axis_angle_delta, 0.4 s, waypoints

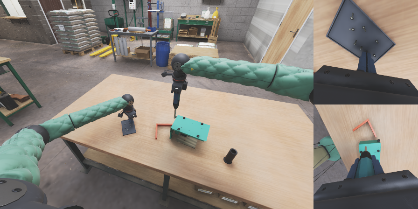R 739 109 319, 0 0 -100, 100 -1 0, 34. L 753 441 15, 0 0 -100, 49 87 0, 2. Base. Camera 147 32 758, 74 24 -63, 31 -95 0

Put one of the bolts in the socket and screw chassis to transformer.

right position: 0.0 0.0 0.4; gripper: 0.0
left position: 0.1 -0.2 1.0; rotation: 0.16 -0.47 -0.87 1.5; gripper: 0.5
base: 0.0 0.0 0.0
